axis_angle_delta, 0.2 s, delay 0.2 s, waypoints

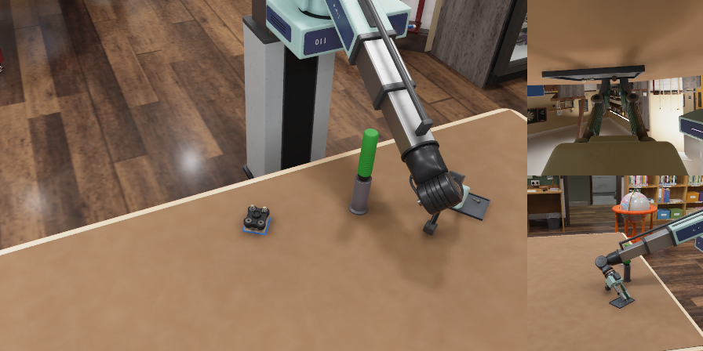R 610 81 25, -41 71 -57, -87 -50 1, 16. Base. Camera 1270 -720 879, -69 30 -66, 40 92 0

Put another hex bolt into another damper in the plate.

position: 0.1 0.0 -0.2; rotation: -0.77 -0.62 0.14 0.8
base: 0.0 -0.1 0.0
